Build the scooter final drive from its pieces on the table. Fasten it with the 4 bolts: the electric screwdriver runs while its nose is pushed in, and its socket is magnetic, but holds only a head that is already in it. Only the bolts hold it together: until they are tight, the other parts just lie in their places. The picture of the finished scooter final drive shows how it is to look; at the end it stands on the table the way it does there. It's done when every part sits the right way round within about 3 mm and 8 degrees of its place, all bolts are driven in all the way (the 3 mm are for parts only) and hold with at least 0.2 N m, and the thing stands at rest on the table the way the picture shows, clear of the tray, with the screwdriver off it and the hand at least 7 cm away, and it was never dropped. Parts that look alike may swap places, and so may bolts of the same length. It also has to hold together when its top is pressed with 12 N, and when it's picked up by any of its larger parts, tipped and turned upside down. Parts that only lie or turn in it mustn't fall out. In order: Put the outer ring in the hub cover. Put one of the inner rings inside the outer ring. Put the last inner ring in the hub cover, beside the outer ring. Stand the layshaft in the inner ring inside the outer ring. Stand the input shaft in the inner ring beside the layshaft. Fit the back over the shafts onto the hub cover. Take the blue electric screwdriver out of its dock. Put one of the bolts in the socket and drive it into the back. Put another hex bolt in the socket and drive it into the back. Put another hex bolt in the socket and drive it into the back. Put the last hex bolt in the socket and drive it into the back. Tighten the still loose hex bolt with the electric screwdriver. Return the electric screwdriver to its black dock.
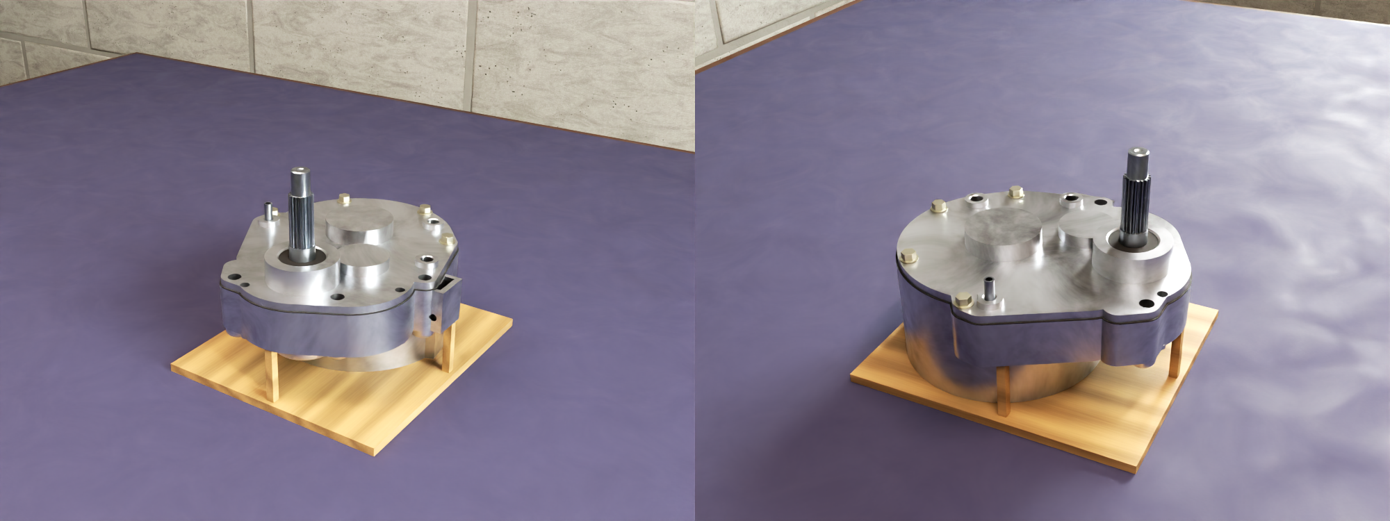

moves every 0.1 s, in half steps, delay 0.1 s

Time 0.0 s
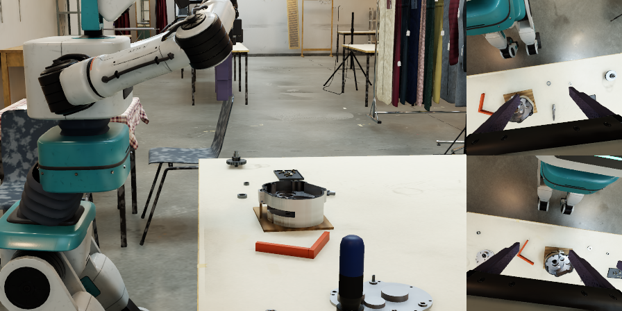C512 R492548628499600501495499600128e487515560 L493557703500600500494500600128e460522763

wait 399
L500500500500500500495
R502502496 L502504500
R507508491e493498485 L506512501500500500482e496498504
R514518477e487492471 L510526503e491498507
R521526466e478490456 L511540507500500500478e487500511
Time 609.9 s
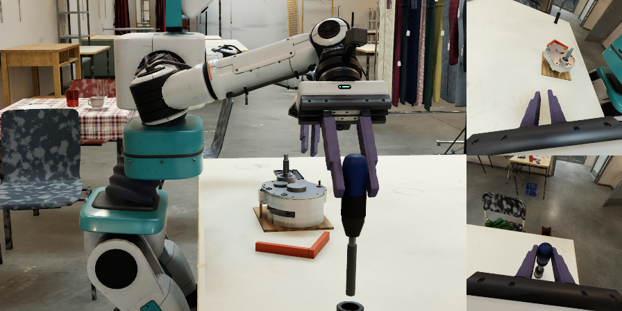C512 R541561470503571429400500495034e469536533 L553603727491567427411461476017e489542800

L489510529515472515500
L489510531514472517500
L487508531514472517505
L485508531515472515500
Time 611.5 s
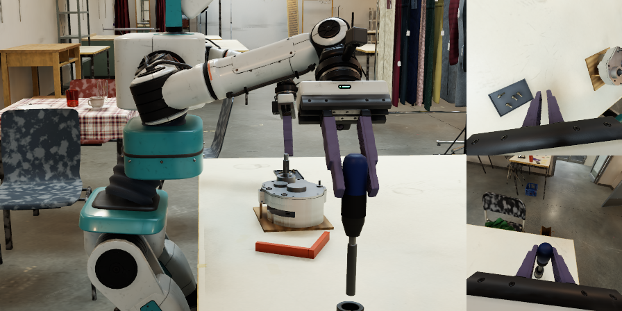C512 R541561470503571429400500495034e469536533 L540611754502593462490463408010e469537807

L485508533515472515500
L481510530515472515500
L481512526514472517500
L483512527514472517500
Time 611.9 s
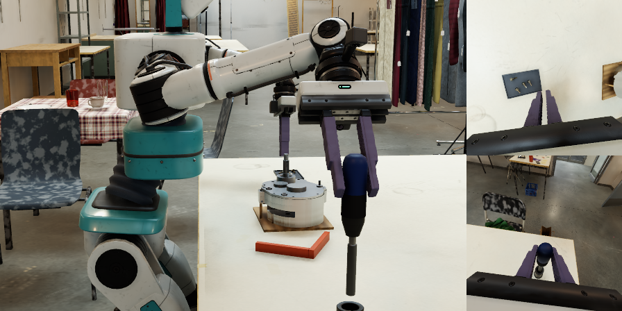C512 R541561470503571429400500495034e469536533 L537613761497596473515473405010e469537807

L481512528517472516500
L481512528517472516500
L483512527515472515500
L486512525513476515500
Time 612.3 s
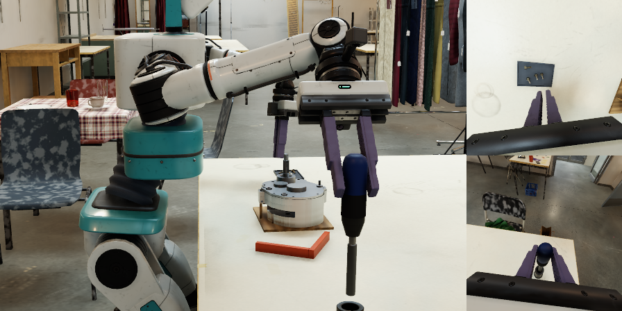C512 R541561470503571429400500496034e469536533 L533616767490598482538488408010e471537807

L486508521509480513500
L489506515507484509500
L493504509506490505500
L498502504
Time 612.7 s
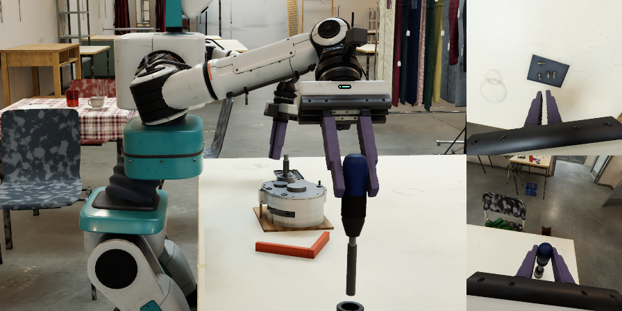C512 R541561470503571429400500495034e469536533 L529618772482598488554499416010e472537806

hold
L500500502500500500500
hold
L500500500
hold
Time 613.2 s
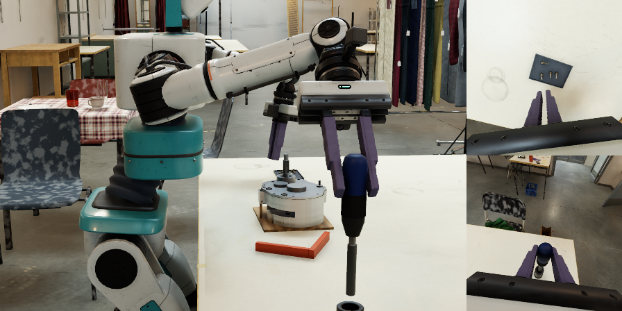C512 R541561470503571429400500495034e469536533 L529618773482598489554500416010e472537806

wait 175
L502502502
L506508505
L509516507500504500500
L513524509500506500500
L513528511500506500500
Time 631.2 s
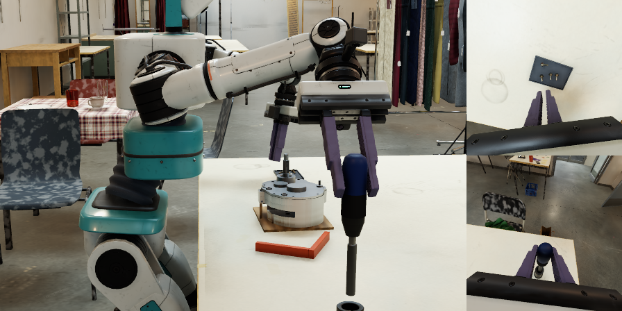C512 R541561470503571429400500495034e469536533 L531620774482598489553500415010e474538806

L513532511e518498496
L511530509500504500500
L508524505
L502516502
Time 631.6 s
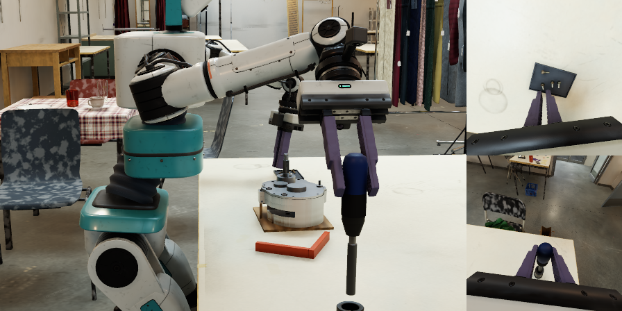C512 R541561470503571429400500495034e469536533 L533627776481598489550500413010e478538805

L502508502
L500504500
hold
L500500500
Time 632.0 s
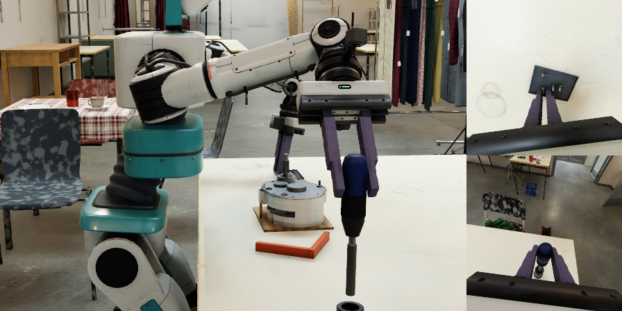C512 R541561470503571429400500495034e469536533 L534629776481598489550500413010e478538805

hold
L500500500500500500503
hold
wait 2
L500500500500500500495
